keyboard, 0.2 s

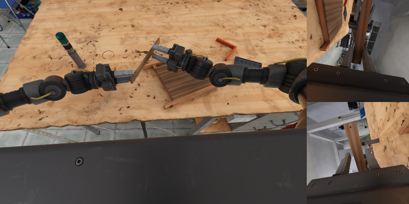R 7 423 449, -90 0 44, 0 100 0, 40. L -86 423 322, 99 0 15, 0 -100 0, 26. Base. Camera 595, 0 90 44, 100 0 0

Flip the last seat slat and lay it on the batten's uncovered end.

R> a3 w1 L> x11
